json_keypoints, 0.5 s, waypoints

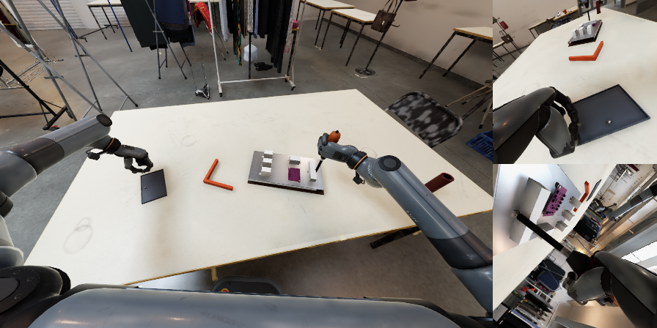R 623 -280 178, 100 1 -2, -1 100 -2, 0, tips 38 58 105, 24 37 69, 6 36 69, -13 33 63. L 534 460 35, -26 -1 -96, -54 83 14, 0, tips 17 -40 107, 24 -51 109, 6 -45 65, -13 -42 58. Base. Camera 127 2 601, 64 2 -77, 4 -100 0
{"right": {"points": [502.8, -280.6, 180.9, 622.8, -290.0, 178.2, 622.7, -270.0, 177.8], "thumb": [37.6, 58.3, 105.1], "index": [24.1, 37.3, 69.5], "middle": [5.6, 36.4, 68.9], "ring": [-12.5, 32.9, 63.0]}, "left": {"points": [565.9, 460.8, 150.7, 529.0, 467.9, 36.3, 539.8, 451.4, 33.6], "thumb": [17.1, -39.7, 107.0], "index": [24.3, -51.2, 108.9], "middle": [5.6, -44.8, 64.8], "ring": [-13.4, -41.9, 58.2]}, "base": [0.0, 0.0, 0.000]}

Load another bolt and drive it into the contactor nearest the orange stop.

{"right": {"points": [503.0, -279.4, 181.1, 622.9, -289.0, 176.9, 622.8, -269.0, 176.5], "thumb": [36.8, 60.4, 104.1], "index": [24.1, 46.2, 55.8], "middle": [8.6, 45.5, 57.9], "ring": [-11.5, 43.9, 53.8]}, "left": {"points": [566.0, 461.8, 156.6, 529.1, 469.0, 42.2, 539.9, 452.4, 39.4], "thumb": [18.1, -41.5, 106.7], "index": [24.4, -47.8, 106.6], "middle": [5.6, -44.3, 65.2], "ring": [-13.2, -41.1, 58.5]}, "base": [0.1, 0.1, 0.001]}
